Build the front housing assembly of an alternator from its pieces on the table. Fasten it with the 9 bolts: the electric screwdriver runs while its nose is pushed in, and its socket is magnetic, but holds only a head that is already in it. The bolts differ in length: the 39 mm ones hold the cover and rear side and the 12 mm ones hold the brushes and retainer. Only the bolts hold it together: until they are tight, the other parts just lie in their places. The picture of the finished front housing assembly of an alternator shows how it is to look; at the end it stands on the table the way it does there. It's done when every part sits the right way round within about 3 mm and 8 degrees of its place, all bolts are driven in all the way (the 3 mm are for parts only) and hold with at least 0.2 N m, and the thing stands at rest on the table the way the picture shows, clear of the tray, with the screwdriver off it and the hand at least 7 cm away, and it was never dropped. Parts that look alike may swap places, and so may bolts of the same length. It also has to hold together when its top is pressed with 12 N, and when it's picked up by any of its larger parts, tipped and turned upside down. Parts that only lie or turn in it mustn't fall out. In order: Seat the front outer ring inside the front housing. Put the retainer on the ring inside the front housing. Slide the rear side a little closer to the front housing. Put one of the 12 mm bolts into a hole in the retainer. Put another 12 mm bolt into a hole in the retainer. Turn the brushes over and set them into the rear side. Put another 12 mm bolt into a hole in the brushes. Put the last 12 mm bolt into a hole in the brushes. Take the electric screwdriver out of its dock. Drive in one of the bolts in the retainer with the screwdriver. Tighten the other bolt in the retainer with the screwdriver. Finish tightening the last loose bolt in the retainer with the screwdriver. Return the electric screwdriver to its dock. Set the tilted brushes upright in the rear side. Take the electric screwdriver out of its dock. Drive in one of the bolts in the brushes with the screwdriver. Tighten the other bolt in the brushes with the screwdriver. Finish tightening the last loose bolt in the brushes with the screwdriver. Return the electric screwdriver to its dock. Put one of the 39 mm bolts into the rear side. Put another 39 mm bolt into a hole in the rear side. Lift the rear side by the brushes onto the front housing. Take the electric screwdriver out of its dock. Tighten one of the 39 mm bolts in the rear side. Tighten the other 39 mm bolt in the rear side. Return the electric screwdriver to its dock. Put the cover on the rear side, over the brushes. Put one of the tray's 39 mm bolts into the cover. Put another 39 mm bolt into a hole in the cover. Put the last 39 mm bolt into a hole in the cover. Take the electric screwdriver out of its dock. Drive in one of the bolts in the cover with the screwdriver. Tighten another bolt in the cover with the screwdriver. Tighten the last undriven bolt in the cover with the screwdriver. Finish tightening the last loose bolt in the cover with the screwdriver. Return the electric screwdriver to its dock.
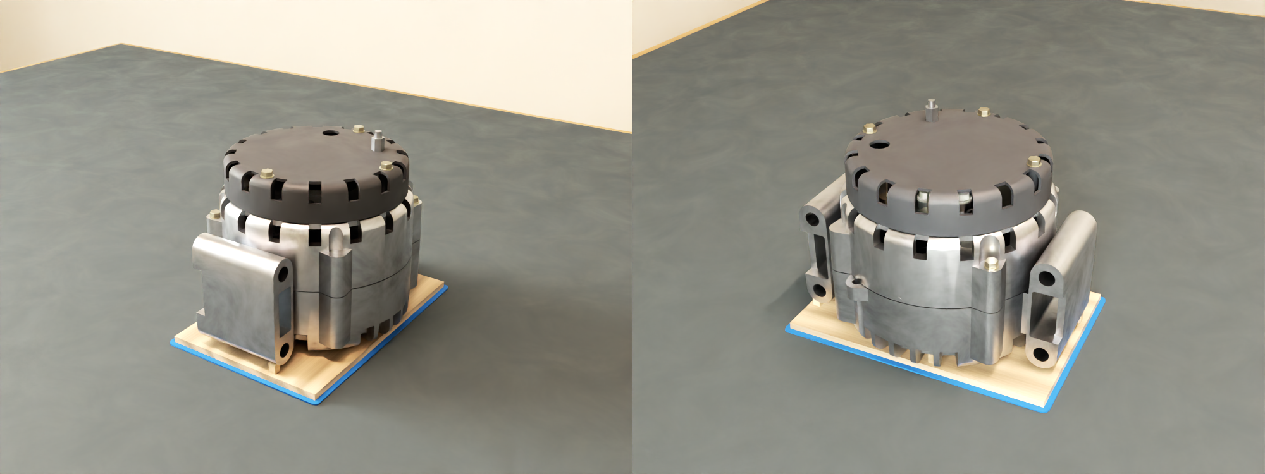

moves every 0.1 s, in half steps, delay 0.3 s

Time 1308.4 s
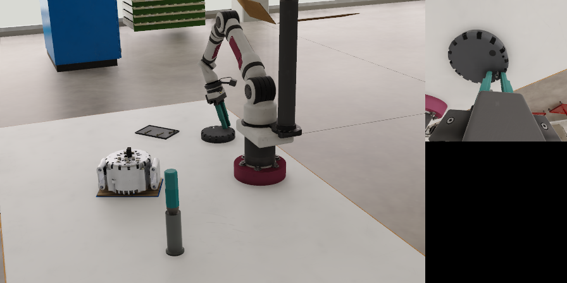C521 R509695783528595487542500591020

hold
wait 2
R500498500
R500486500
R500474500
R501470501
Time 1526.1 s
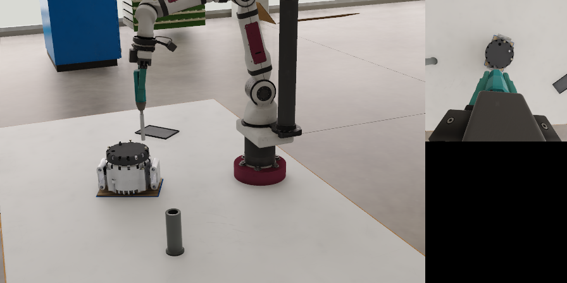C521 R439627667485599496479501598031

R414512500500504503500
R429508499500504503500
R449506500
R469504501
R487500501
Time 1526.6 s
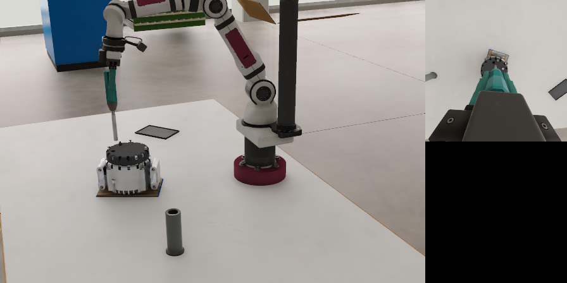C521 R417629667486599497484500599031

R497498500
hold
R500498500
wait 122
R501500501
R508504503
R513508505
R508512506
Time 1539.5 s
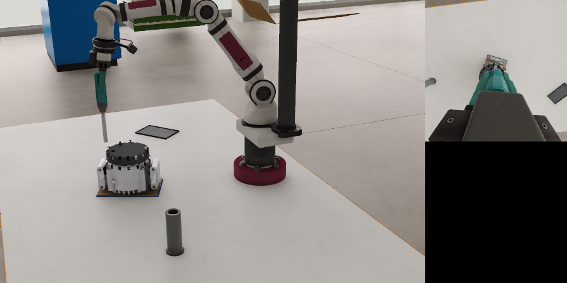C521 R413630667485599497484500599031

R503516503
R503514500
R501510499
R500506500
R500506500
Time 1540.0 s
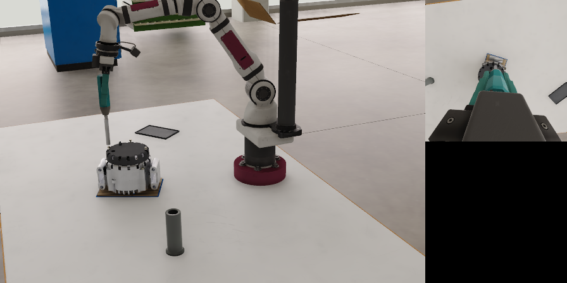C521 R415633668484599497484500599031

R500508500
R500508500
R499508501
R499510501
R500510500
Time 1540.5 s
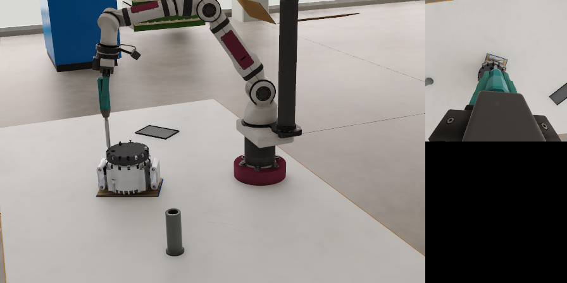C521 R415634668484599497484500599031

R500512500
R500506500
hold
hold
hold
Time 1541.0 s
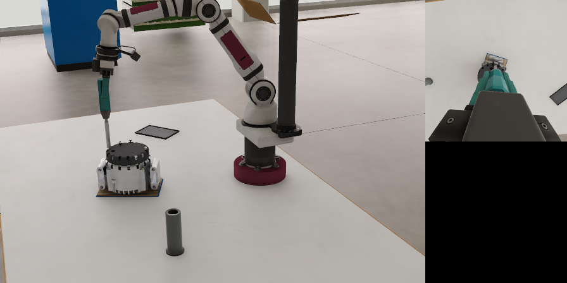C521 R415635668485599497484500599031

hold
hold
R499506501
R499510501
R500510500
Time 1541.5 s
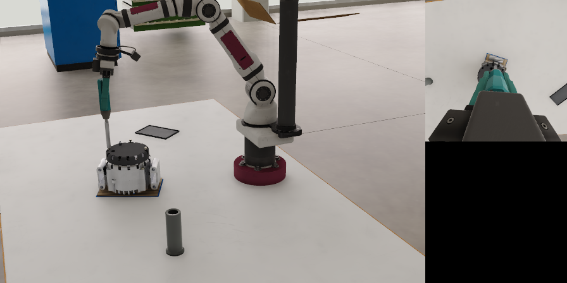C521 R415635668485599497484500599031

R500508500
R500510500
hold
R500510500
R500512500
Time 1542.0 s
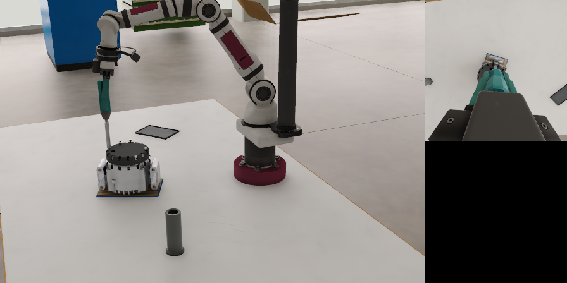C521 R415636668485599497484500599031

hold
hold
hold
R499512501
hold
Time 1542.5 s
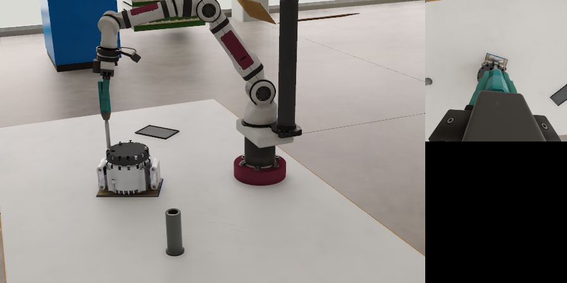C521 R415636668484599497484500599031

R500512500
hold
hold
R499512501
hold
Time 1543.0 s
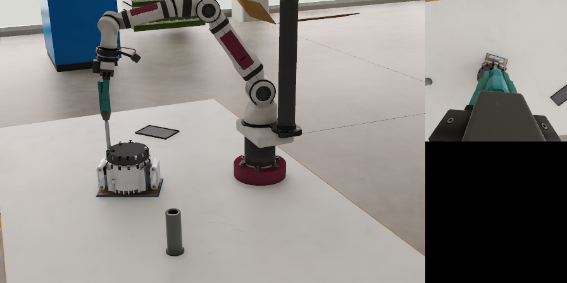C521 R415636668484599497484500599031

R500512500
hold
hold
R499512501
hold
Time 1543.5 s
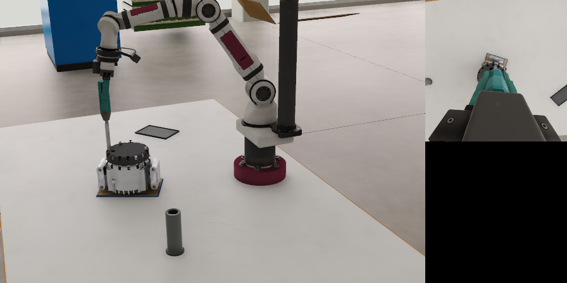C521 R415636668484599497484500599031

R500514500
hold
R500512500
hold
hold
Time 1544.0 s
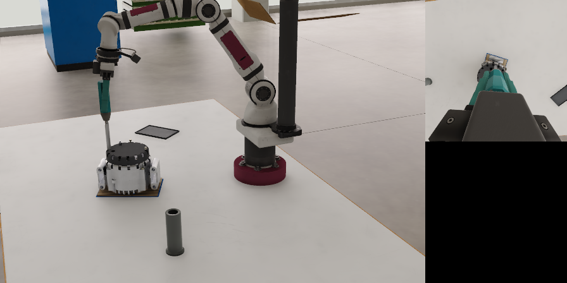C521 R415637668484599497484500599031

R499512501
hold
R500514500
R500512500500502500500
hold
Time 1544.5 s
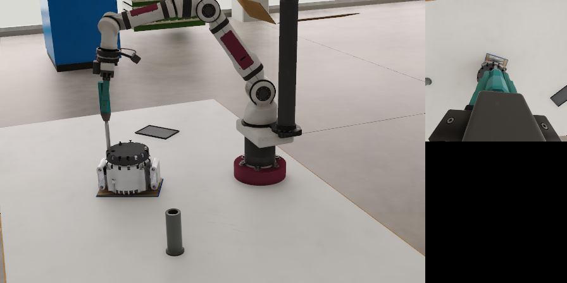C521 R415637668485599497483501599031

hold
R500514500
hold
hold
R500512500
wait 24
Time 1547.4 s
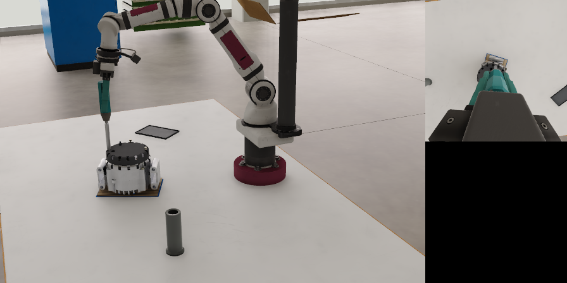C521 R415637668484599497484501599031

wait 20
R500510500
R499488499
R499458501
R512454516500498500500
R529464535500496500500
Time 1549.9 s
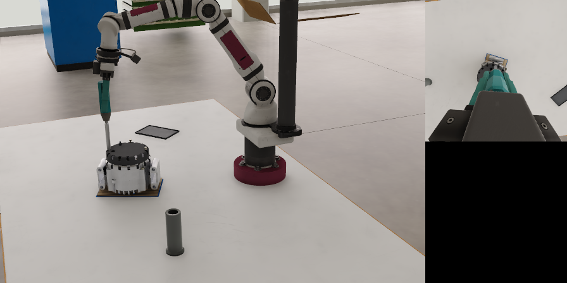C521 R415636668484599497484501599031

R542484546500494500500
R548500553501494499500
R543506545501496499500
R531504531501496499500
R519502518
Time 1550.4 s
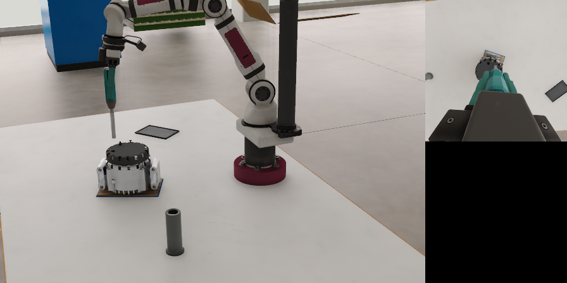C521 R421629676484599496481501598031

hold
hold
hold
hold
hold
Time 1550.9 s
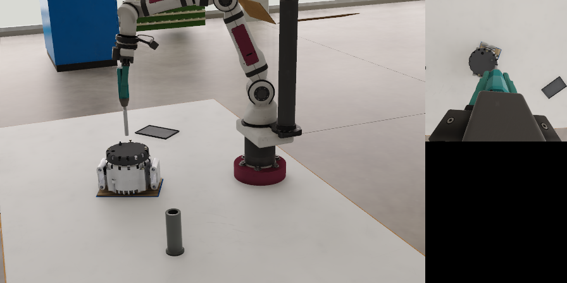C521 R427630682485599496479500598031

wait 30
R506498500
R516498499
R517502498
R510510499
R503514500
R501510501
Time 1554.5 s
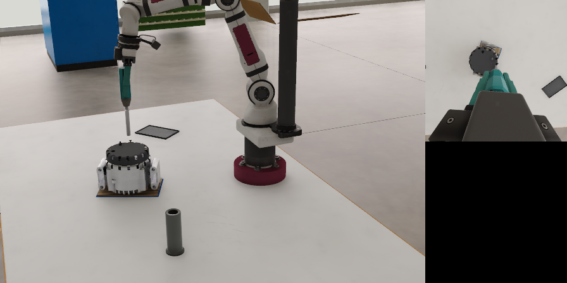C521 R430631682484599496479500598031

R501506499
R501504499
R500504500
R500502500
R500504500
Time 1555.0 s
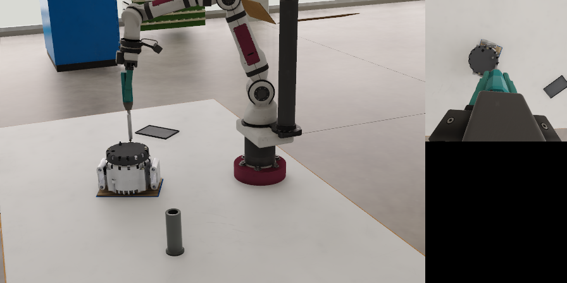C521 R430633682485599497479500598031

R500506500
R500506500
R500506500
R500506500
hold
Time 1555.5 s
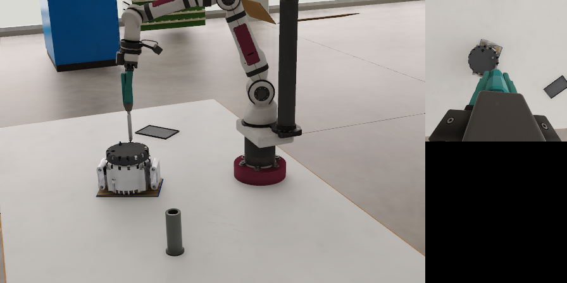C521 R430634682485599497479500598031

hold
R500504500499500499500
hold
hold
hold
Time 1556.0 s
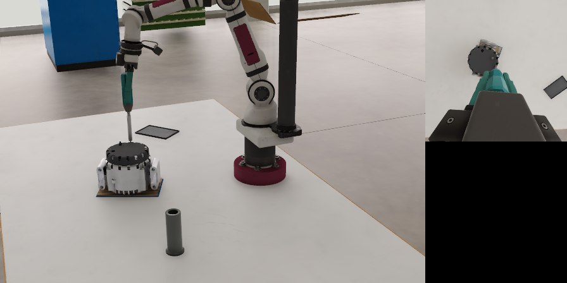C521 R430634682484599496479500598031

R501506499
R501510499
hold
R500508500
R501510501
hold
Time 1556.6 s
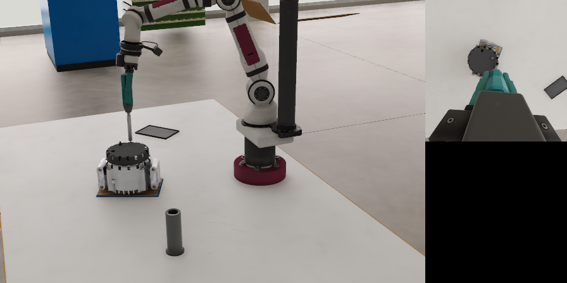C521 R430635682484599497479500598031

R501510499
R501510499
R500512500
hold
hold
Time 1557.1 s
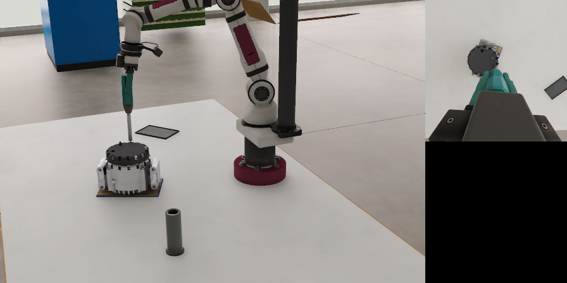C521 R430635682484599497479500598031

hold
hold
hold
R501512499
hold
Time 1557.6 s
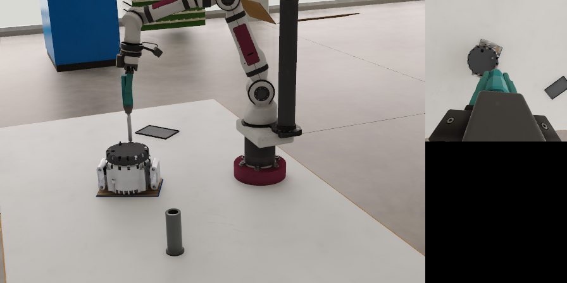C521 R430636682484599496479500598031

hold
hold
R500512500
hold
hold
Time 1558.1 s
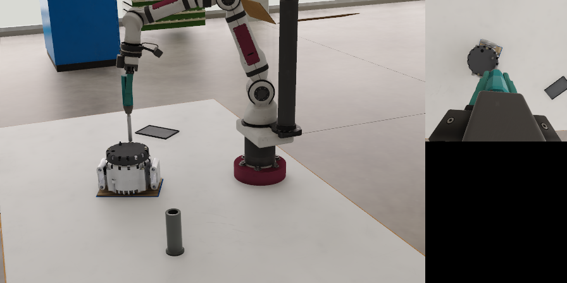C521 R430636682484599497479500598031

hold
R500512500
hold
hold
R501512499
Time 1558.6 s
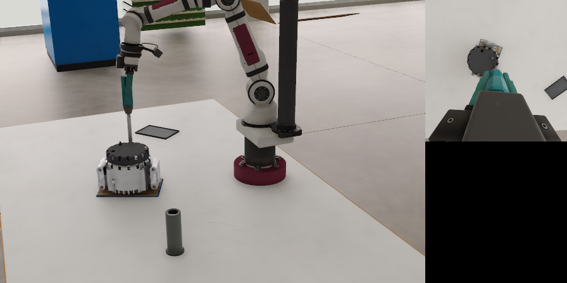C521 R430636682484599497479500598031

hold
hold
R500512500
hold
hold
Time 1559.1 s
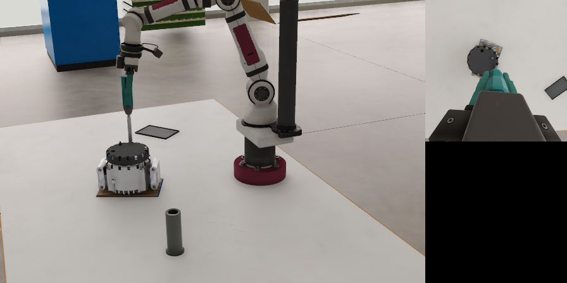C521 R430636682484599497479500598031

R501512499
hold
R500512500
hold
hold
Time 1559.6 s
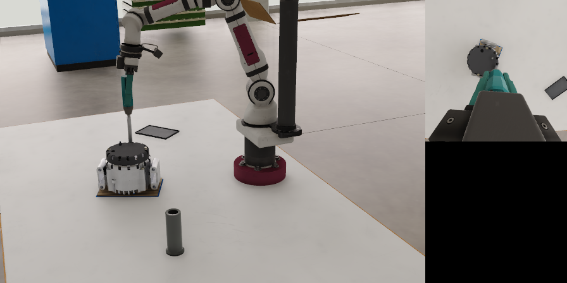C521 R430637682484599497479500598031

R501512499
hold
hold
hold
hold
